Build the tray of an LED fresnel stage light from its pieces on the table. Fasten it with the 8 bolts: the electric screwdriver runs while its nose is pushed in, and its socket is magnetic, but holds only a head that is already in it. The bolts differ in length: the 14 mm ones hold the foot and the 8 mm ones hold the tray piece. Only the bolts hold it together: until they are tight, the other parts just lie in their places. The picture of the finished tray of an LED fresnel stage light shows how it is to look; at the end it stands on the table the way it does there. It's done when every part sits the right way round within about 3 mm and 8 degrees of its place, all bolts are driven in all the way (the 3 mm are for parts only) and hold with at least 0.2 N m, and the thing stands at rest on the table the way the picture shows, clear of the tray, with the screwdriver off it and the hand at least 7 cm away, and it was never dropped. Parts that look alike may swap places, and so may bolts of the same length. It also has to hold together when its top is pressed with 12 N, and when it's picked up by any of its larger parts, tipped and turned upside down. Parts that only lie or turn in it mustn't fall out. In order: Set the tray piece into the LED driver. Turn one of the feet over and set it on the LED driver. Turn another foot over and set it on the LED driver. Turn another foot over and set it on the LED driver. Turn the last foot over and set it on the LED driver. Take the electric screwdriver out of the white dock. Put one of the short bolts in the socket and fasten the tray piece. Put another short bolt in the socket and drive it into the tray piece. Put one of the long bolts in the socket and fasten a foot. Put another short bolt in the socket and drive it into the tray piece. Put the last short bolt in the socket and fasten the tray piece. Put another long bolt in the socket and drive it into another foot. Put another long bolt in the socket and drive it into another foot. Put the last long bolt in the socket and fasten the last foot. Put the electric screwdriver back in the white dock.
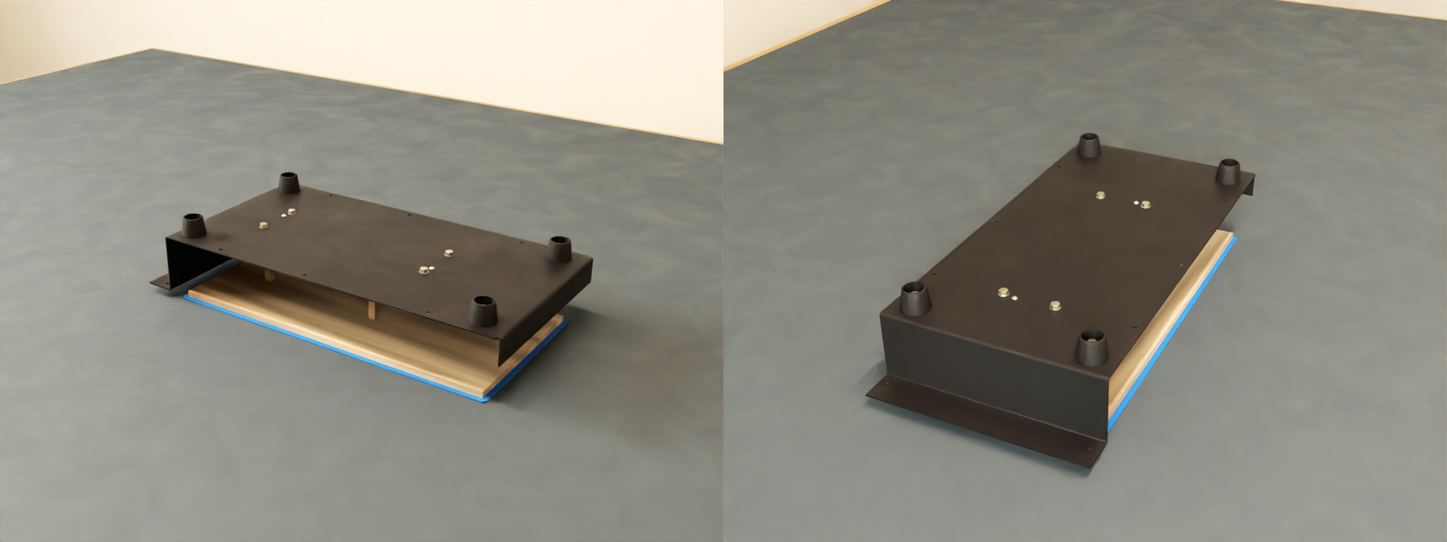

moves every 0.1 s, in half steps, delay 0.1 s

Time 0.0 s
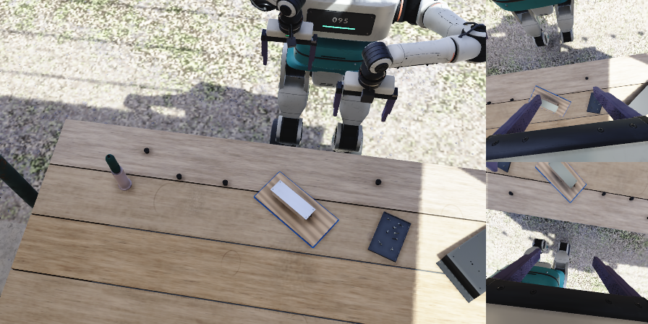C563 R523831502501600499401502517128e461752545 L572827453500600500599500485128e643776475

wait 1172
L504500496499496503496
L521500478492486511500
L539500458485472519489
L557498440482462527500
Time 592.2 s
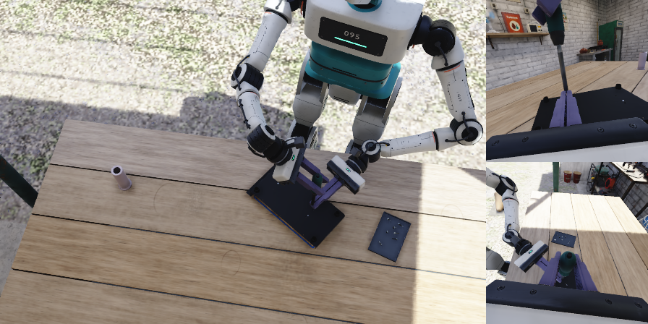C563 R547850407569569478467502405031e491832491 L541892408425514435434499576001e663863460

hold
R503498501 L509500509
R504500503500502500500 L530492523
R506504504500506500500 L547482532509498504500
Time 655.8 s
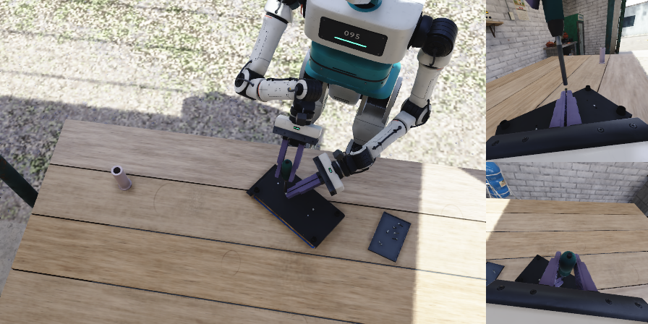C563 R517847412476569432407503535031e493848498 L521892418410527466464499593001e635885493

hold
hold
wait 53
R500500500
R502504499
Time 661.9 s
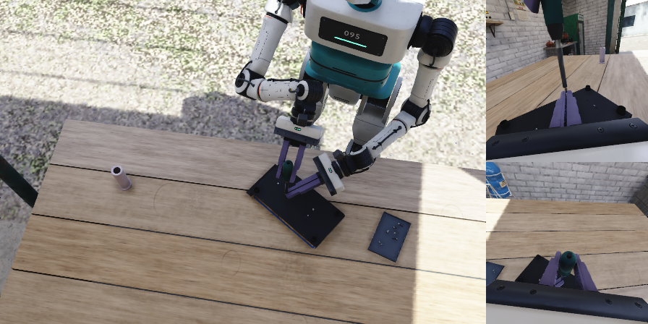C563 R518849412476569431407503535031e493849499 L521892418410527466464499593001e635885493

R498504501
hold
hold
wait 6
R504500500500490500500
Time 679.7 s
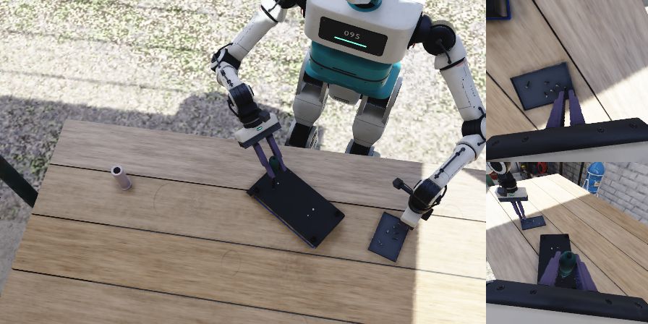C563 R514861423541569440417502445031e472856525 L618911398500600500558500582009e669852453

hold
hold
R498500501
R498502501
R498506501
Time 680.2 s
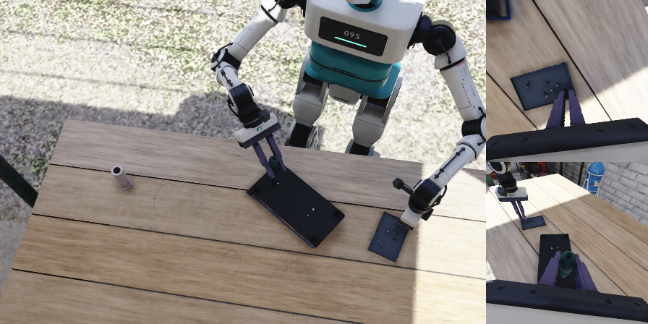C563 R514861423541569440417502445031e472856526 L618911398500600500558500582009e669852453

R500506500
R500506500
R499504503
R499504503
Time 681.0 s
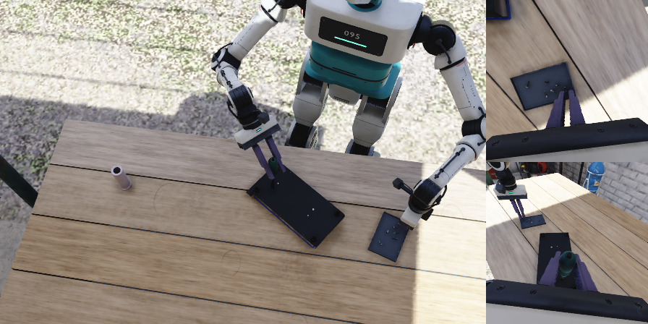C563 R514863424541568440417502445031e472857527 L618911398500600500558500582009e669852453

R500498500
hold
hold
hold
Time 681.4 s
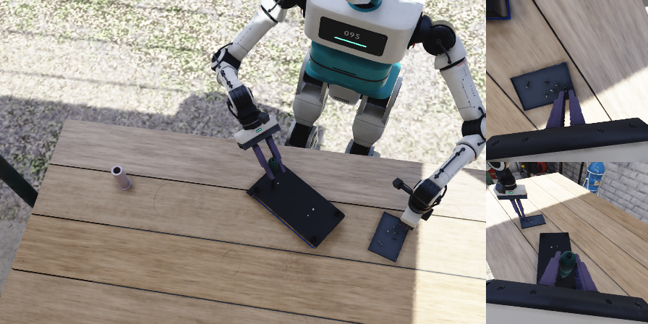C563 R514863423541569440417502445031e472857527 L618911398500600500558500582009e669852453

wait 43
R501500502
R503502501
R502502504
R502502504
R501502502
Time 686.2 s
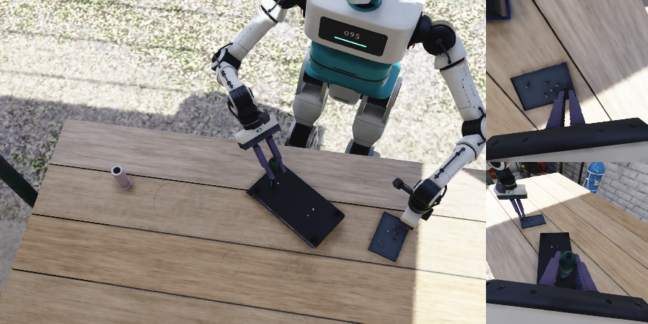C563 R514864424541568440417502445031e472857527 L618911397500600500558500582009e669852453

R498502501
hold
R497500499
R498500496
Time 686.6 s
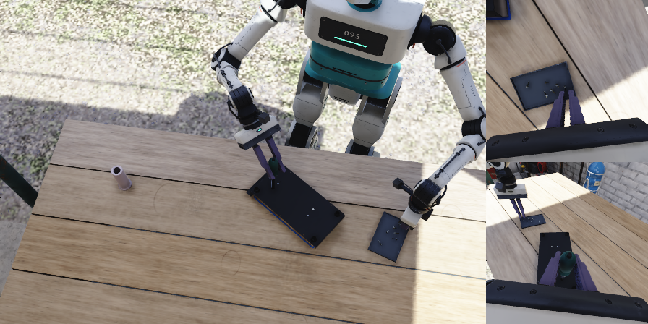C563 R514864424541568440417502445031e472857528 L618911397500600500558500582009e669852453

R501500497
R502500499
R503502501
hold
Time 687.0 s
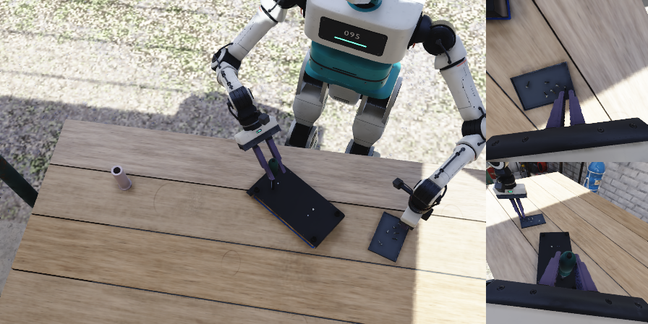C563 R514864423541569440417502445031e472857527 L618911398500600500558500582009e669852453

R501502502
hold
hold
hold
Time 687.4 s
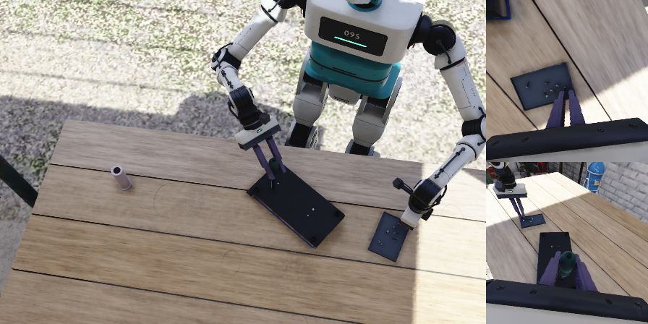C563 R514864424541568440417502445031e472857527 L618911398500600500558500582009e669852453

hold
hold
Re485488505
hold
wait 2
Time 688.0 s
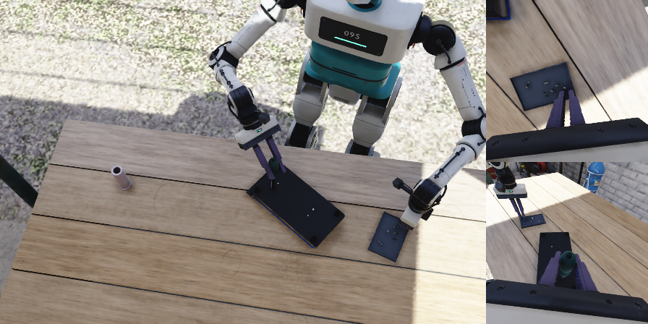C563 R514864424541568440417502445031e470856528 L618911398500600500558500582009e669852453

hold
hold
hold
hold
hold
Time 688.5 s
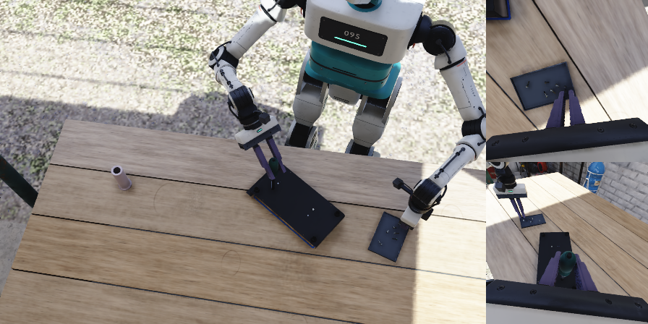C563 R514864424541568440417502445031e470856528 L618911398500600500558500582009e669852453

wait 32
R500504500
R500508500
R500512500
R500512500
R500514500
hold
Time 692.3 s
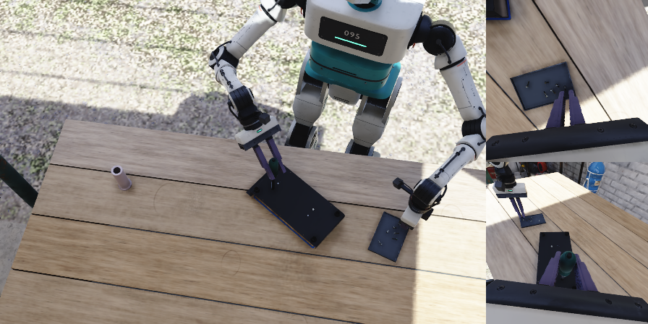C563 R514865424541568440417502445031e471856528 L618911398500600500558500582009e669852453

hold
R500512500
hold
R500512500
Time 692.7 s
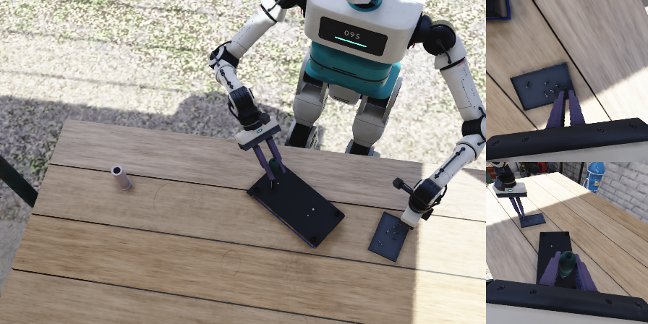C563 R514865424541568440417502445031e471856529 L618911398500600500558500582009e669852453

hold
R500512500
hold
R500514500
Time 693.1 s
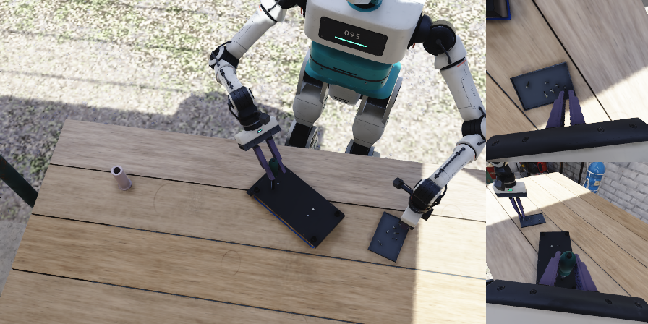C563 R514865424541568440417501445031e471856529 L618911398500600500558500582009e669852453

hold
hold
hold
hold
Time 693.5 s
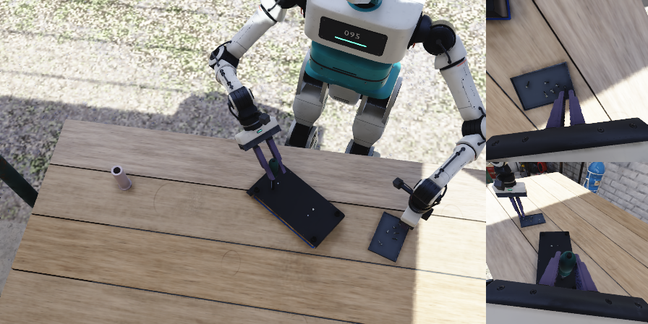C563 R514866424541568440417501445031e471856529 L618911398500600500558500582009e669852453

hold
hold
hold
R500514500
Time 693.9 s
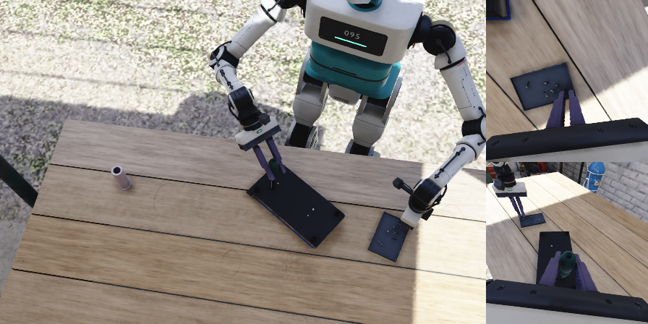C563 R514866424541568440417501445031e471856529 L618911398500600500558500582009e669852453

hold
hold
hold
hold
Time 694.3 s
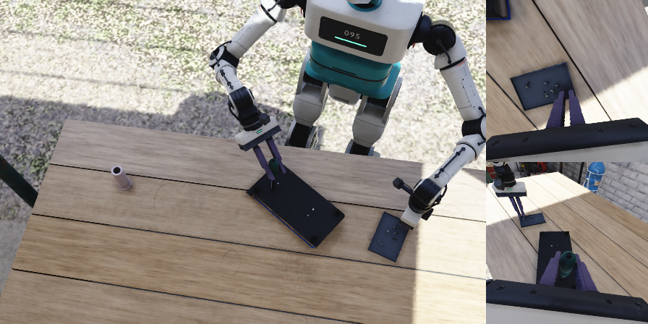C563 R514866424541568440417501445031e471856529 L618911398500600500558500582009e669852453

hold
hold
hold
hold
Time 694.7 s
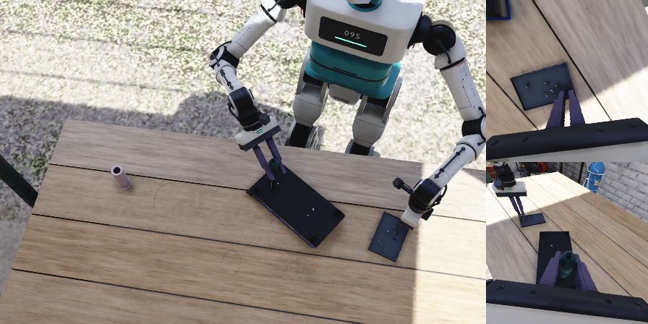C563 R514866424542568440417501444031e471856529 L618911398500600500558500582009e669852453

hold
hold
Re484486508
hold
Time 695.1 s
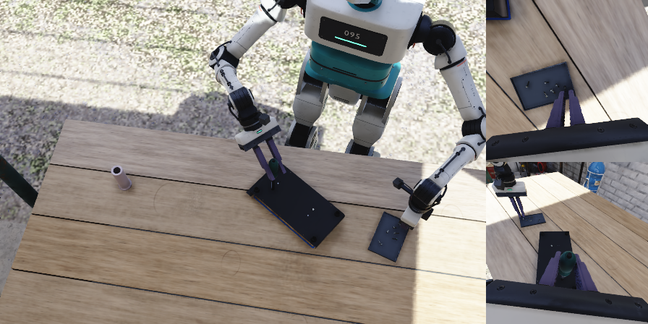C563 R514866424541568440417502445031e471856529 L618911398500600500558500582009e669852453

hold
hold
hold
hold
hold
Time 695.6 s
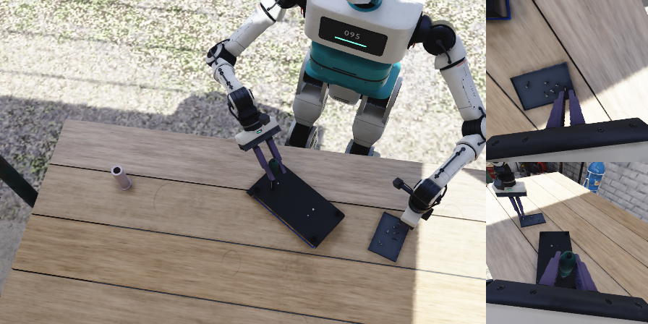C563 R514866424541568440417502445031e468854530 L618911398500600500558500582009e669852453

hold
hold
hold
hold
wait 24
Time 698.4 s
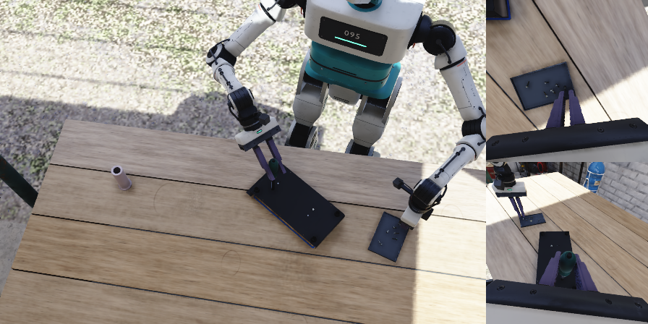C563 R514866424541568440417502445031e468854530 L618911398500600500558500582009e669852453

hold
hold
hold
hold
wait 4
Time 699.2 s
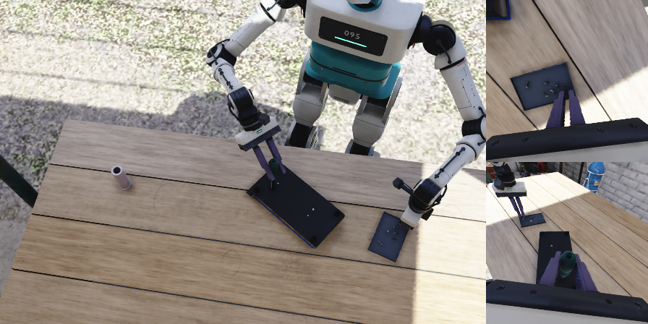C563 R514866424541568440417502445031e468854530 L618911398500600500558500582009e669852453

hold
hold
hold
hold
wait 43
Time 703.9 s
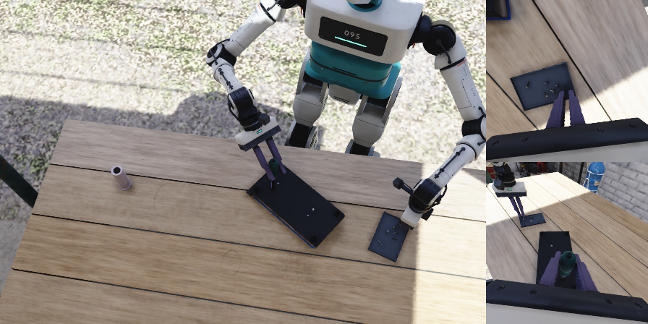C563 R514866424541568440417502445031e468854530 L618911398500600500558500582009e669852453

hold
hold
hold
hold
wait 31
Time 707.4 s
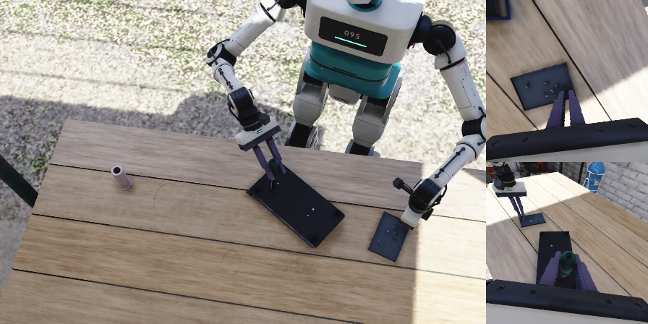C563 R514866424541568440417502445031e468854530 L618911398500600500558500582009e669852453

hold
hold
hold
hold
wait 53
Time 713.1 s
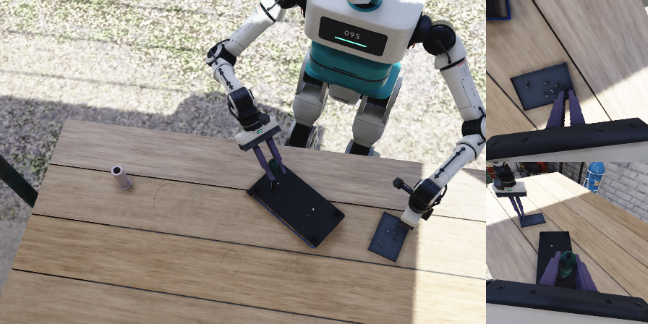C563 R514866424541568440417502445031e468854530 L618911398500600500558500582009e669852453

hold
hold
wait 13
R500504500 L497506499
R500494500 L495514498
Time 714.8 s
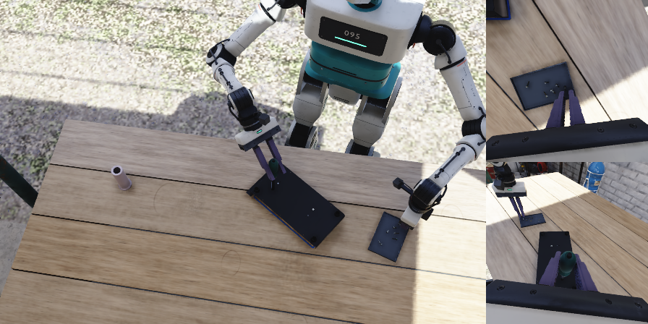C563 R514866424541568440417502445031e468854529 L618911398500600500558500582009e669852453

R500482500 L496518497
R500472500 L499516498
R500460500 L500512500
R500466500 L500512500
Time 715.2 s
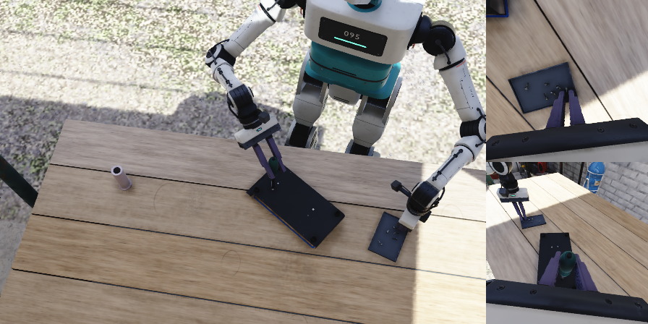C563 R514862424541569440417502445031e468853528 L618914397500600500558500582009e668853453

R500480500
hold
L501504502
L501504502500500500490
hold
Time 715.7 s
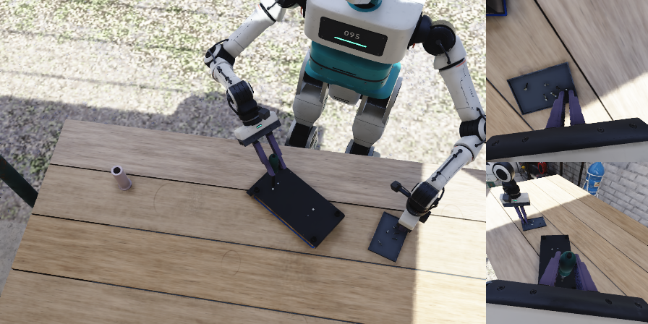C563 R514858424541569440417502445031e467851526 L618915397500600500558500582009e668853454

hold
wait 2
L500504500
hold
hold
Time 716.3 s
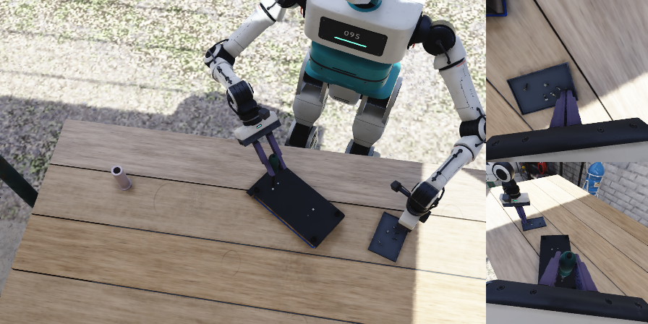C563 R514858424541568440417502445031e467851526 L618915397500600500558500582001e668853454

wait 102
R502498499 L500500500
R507496496500504500500 L495478503500502500500
R513492494500506500500 L487456502498510501500
R516490492500508500500 L478456500492538506500
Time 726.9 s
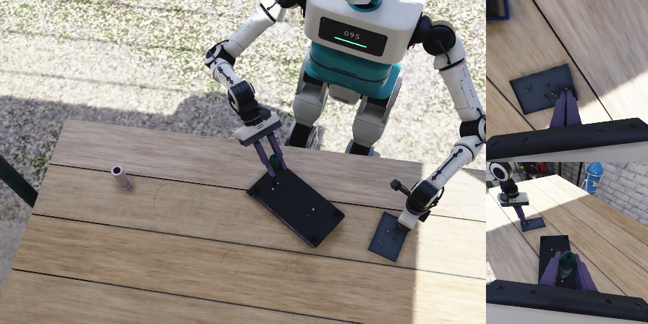C563 R515858423540569439416502446031e468851526 L617912397500600500559500581001e668853453

R516490492501508502500 L466470499486568512500
R517490494501508502500 L456480502480580514500
R517488494500508500500 L450482503477582512500
R516488492502508499500 L446484505473584509500
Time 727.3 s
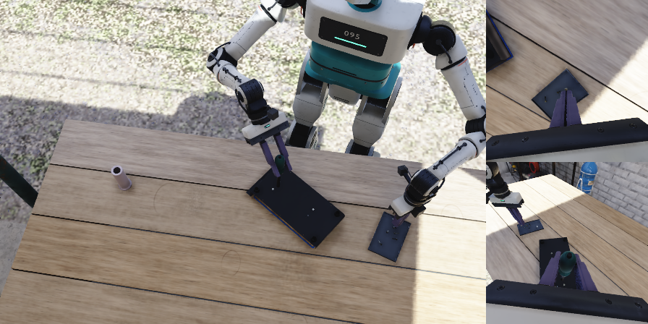C563 R519856421536569437412502452031e470850522 L607905398488599489593515534001e672850454

R518486491502510499500 L447484506471584505500
R522486491500510500500 L448484508469582505500
R524488490501512502500 L449482510465580502500
R525488487501512502500 L449482514462578499500e521484505
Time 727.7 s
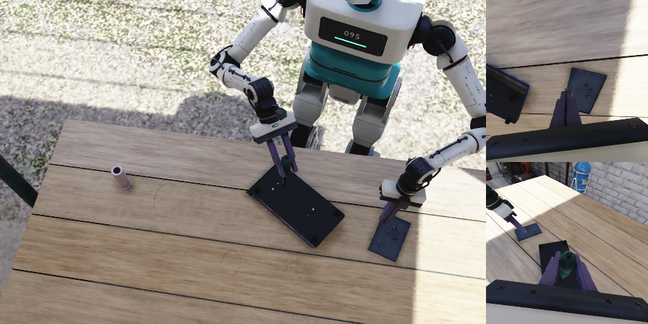C563 R523853419531570435409502458031e472850518 L596902399476595479596519477001e675849455

R525486487500512500500 L452482515460576496500
R524486490500512500500 L451482518457576495500
R524484490500512500500 L452484520454574494500
R524484490500512500500 L453486522453572490500
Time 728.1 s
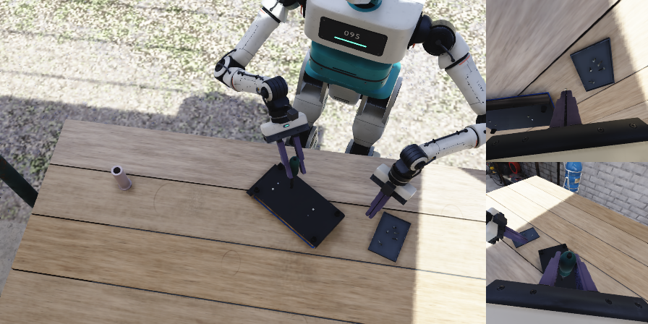C563 R528851417525570433406502467031e476848512 L585898404464587467566499425001e679846456

R524484490500512500500 L455486522449570488500
R522484491500512500500 L455486522445568485500
R523484493500512500500 L456488524445566483500
R523484493500514500500 L460490522444564481500
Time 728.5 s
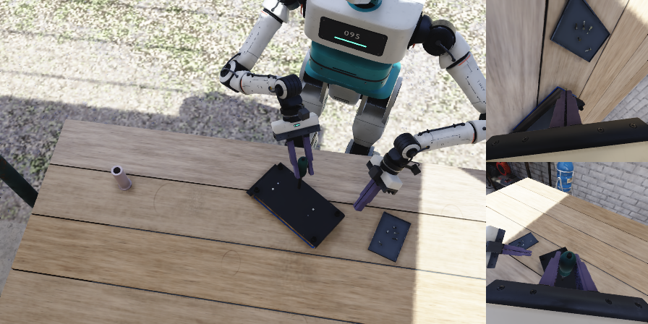C563 R534847414518570431403502477031e482846504 L574895410451575456512456411001e681845457

R522484491500514500500 L462490522441560480500
R522488491498512501500 L464494522438556480500
R520488490498512501500 L463498521436554476500
R521490492499512498500 L464498518434552475500
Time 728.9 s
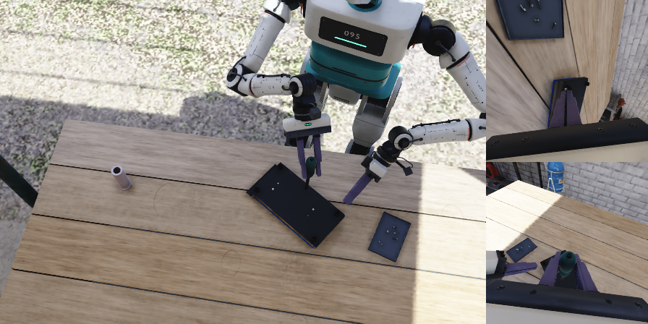C563 R539844412510570429401502487031e488844499 L566894415441562448468423445001e681847458

R521490494499512498500 L464498514433548473500
R521492494498512501500 L466500513432544472500
R520492495498512501500 L467498510429542471500
R520492495497510499500 L468496507427540470500
